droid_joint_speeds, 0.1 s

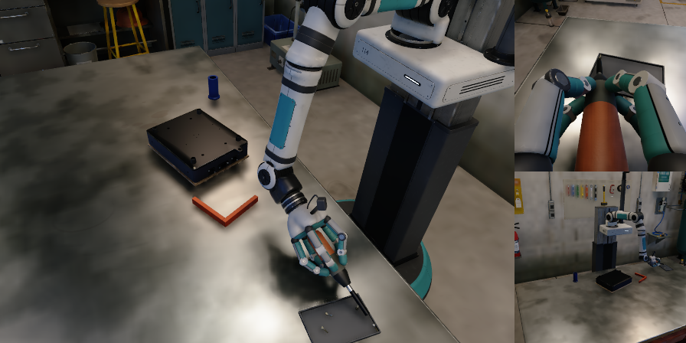R joints -15 74 93 90 65 -22, 487 348 65, -15 90 -41, 64 -23 -73, 30, tips 0 -22 146, 21 -6 146, 13 19 146, -14 20 147, -22 -6 146. Torso joints 791. Base. Camera 874 729 773, -34 -68 -65, -90 43 2

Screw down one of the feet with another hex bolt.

[-0.03, 0.03, -0.04, 0.03, -0.01, 0.01, 0.90, 0.000, 0.000, 0.000, 0.000, 0.000, 0.000, 0.000, 0.000, 0.000, 0.000, 0.000, 0.000, 0.000, 0.000, 0.000, 0.000, 0.000, 0.000, 0.00]
